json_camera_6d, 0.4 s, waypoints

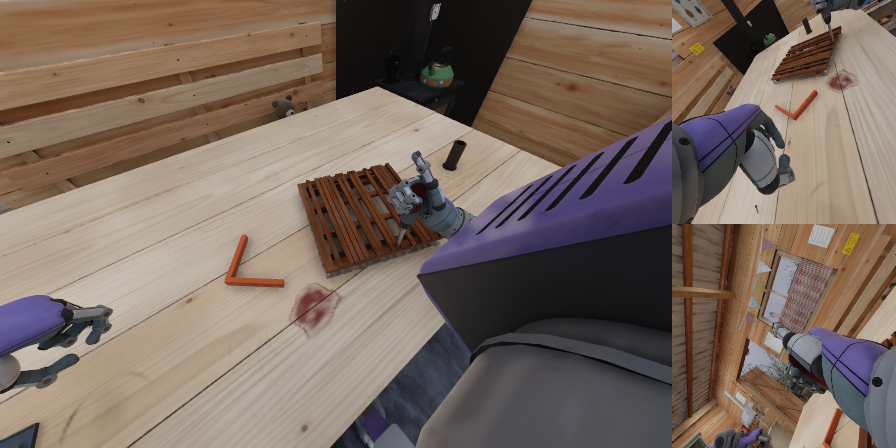R 97 -42 378, -84 15 -53, -37 -86 34, 0, tips 67 94 79, 21 34 71, 5 35 71, -11 33 66. L -341 173 307, 0 63 78, -41 71 -58, 4, tips 18 -33 106, 18 -61 108, 6 -44 74, -10 -40 66. Base. Head -38 51. Camera 491, 0 -63 -78
{"right": {"position": [0.097, -0.042, 0.378], "rotation": [0.406, -0.481, -0.777, -0.370, -0.864, 0.342], "gripper": 0.000, "thumb": [0.067, 0.094, 0.079], "index": [0.021, 0.034, 0.071], "middle": [0.005, 0.035, 0.071], "ring": [-0.011, 0.033, 0.066]}, "left": {"position": [-0.341, 0.173, 0.307], "rotation": [0.913, 0.320, -0.254, -0.408, 0.708, -0.576], "gripper": 0.004, "thumb": [0.018, -0.033, 0.106], "index": [0.018, -0.061, 0.108], "middle": [0.006, -0.044, 0.074], "ring": [-0.010, -0.040, 0.066]}, "base": [0.000, 0.000, 0.000], "head": [-0.665, 0.893]}

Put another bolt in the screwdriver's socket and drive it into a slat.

{"right": {"position": [0.098, -0.040, 0.382], "rotation": [0.411, -0.485, -0.772, -0.367, -0.863, 0.347], "gripper": 0.000, "thumb": [0.064, 0.096, 0.079], "index": [0.021, 0.034, 0.066], "middle": [0.005, 0.037, 0.063], "ring": [-0.011, 0.036, 0.059]}, "left": {"position": [-0.341, 0.173, 0.308], "rotation": [0.913, 0.319, -0.254, -0.408, 0.708, -0.576], "gripper": 0.004, "thumb": [0.018, -0.034, 0.106], "index": [0.019, -0.061, 0.108], "middle": [0.006, -0.044, 0.074], "ring": [-0.010, -0.040, 0.066]}, "base": [0.000, 0.000, 0.000], "head": [-0.662, 0.893]}
